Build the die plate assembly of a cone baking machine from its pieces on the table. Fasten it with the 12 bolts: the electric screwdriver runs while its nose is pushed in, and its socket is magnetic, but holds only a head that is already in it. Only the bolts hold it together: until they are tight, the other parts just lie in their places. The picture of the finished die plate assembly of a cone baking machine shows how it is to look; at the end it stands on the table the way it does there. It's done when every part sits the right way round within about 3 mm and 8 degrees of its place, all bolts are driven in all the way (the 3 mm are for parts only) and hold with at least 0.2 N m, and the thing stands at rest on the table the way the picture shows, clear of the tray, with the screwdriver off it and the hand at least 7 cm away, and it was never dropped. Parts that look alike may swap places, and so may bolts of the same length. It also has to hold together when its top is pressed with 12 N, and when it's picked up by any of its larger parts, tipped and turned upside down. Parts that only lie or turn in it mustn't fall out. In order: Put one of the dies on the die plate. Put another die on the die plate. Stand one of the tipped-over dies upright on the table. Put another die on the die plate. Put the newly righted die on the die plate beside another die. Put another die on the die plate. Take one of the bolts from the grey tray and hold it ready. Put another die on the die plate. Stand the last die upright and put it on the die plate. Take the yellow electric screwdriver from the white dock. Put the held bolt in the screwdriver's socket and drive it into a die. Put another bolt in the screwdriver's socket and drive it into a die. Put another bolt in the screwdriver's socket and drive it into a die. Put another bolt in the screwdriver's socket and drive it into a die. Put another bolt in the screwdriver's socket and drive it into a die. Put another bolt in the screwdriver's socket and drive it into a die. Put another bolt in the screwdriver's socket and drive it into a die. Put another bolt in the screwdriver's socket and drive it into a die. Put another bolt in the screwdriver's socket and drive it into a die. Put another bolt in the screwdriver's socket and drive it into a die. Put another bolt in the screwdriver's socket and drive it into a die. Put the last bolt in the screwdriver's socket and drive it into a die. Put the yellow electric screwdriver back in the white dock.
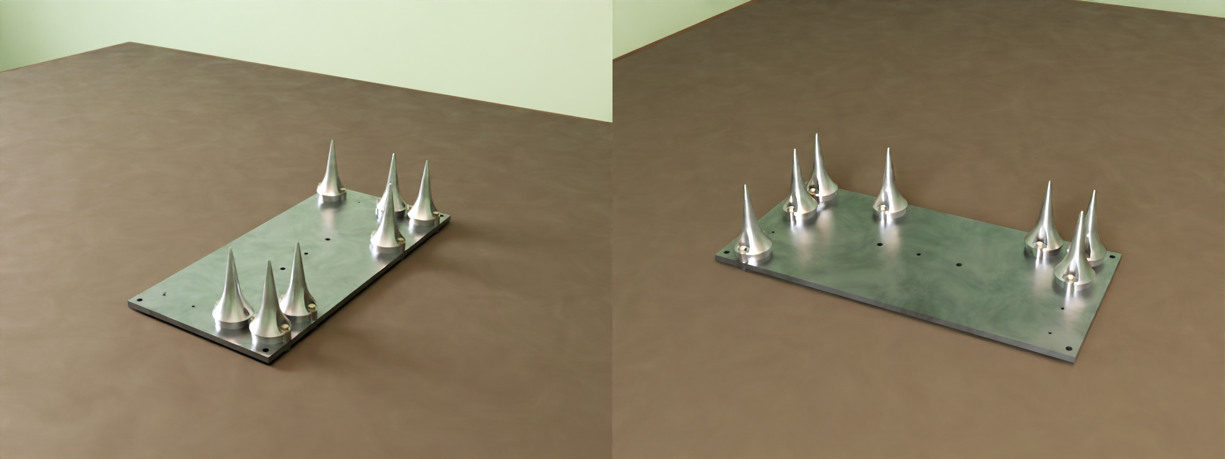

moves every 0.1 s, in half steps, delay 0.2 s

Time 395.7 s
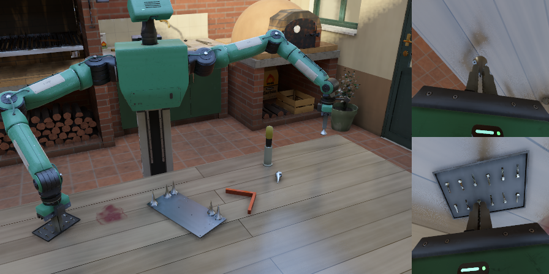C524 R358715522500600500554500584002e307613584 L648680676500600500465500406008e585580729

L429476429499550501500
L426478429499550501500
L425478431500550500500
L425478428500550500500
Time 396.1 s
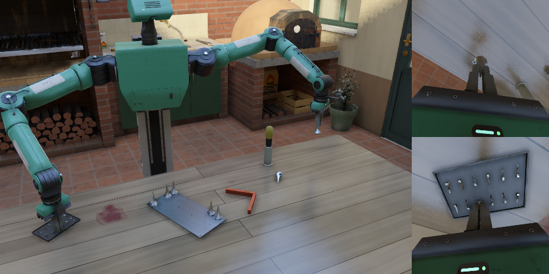C524 R358715522500600500554500584002e307613584 L634673662500600500433500426008e584578730

L425478425500550500500
L426478426500548500500
L425478428500550500500
L426478429500550500500
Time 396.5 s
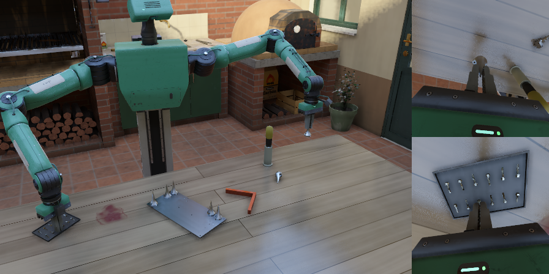C524 R358715522500600500554500584002e307613584 L618669646501600500410501456008e586580727

L428480431500548500500
L428484428499550501500
L429488426499550501500
L429490429499550499500
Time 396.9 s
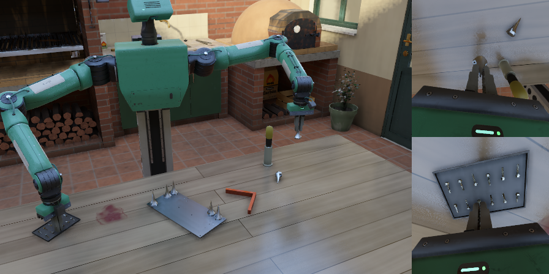C524 R358715522500600500554500584002e307613584 L602665630501600500400501493008e589586720

L426490429499550499500
L426492429500550500500
L425496428500550500500
L422496425499550499500e506556407
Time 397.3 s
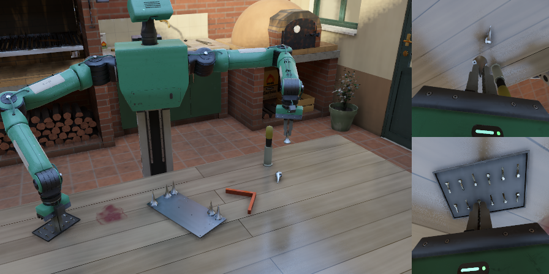C524 R358715522500600500554500584002e307613584 L586663614501600499405501531008e593597707

L422498425499550499500
L424498423501552499500
L425504425501550499500
L428506428499550499500
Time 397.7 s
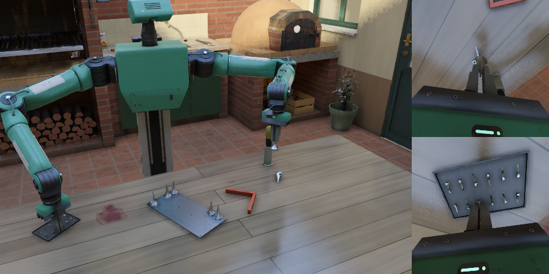C524 R358715522500600500554500584002e307614585 L569663597501600499424502565008e595609688

L428508428499550499500
L425510428500550500500
L424514426500550500500
L424516426499550499500
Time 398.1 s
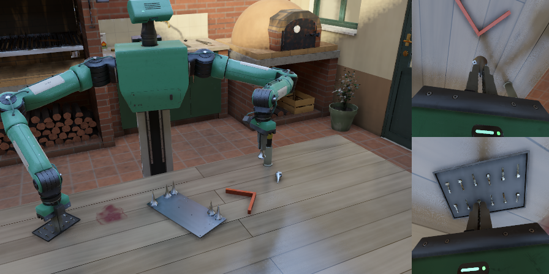C524 R358715522500600500554500584002e307614585 L553664581502600499455502589008e591618666

L425516428500550497500
L428516428500550497500
L429518429499548499500
L429516429500548500500
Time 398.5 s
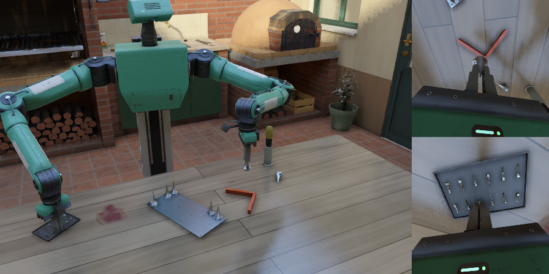C524 R358715522500600500554500584002e307614585 L536668564502600499492501600008e582624645

L431516431500550500500
L431516431499550499500e436498425
L433518434499550499500
L437522438499550499500
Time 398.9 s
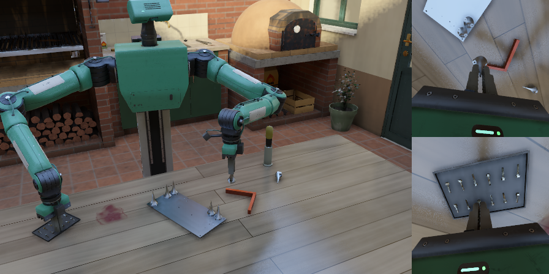C524 R358715522500600500554500584002e306614585 L520672548502600500530500595008e569627627

L447532446497544500500
L459540456499530501500
L470554471500518500500
L484564485
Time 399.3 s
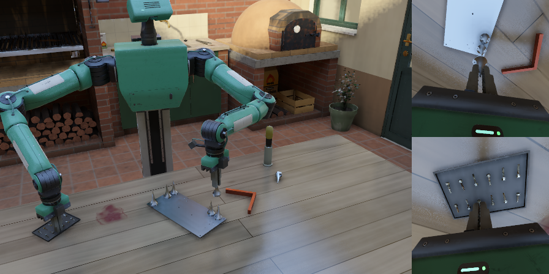C524 R358715522500600500554500584002e307613585 L506678534503600498563499578008e555627613

L495568494
L500568500
L501556501
L501540501
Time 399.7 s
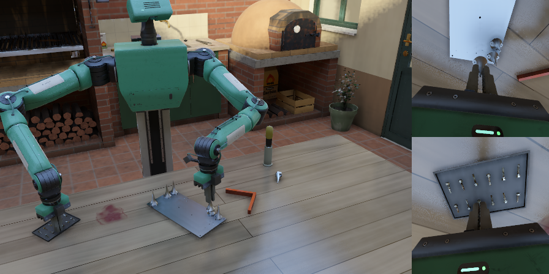C524 R358715522500600500554500584002e307613585 L501692529503600498569499572008e548632610

L501524501
hold
hold
hold
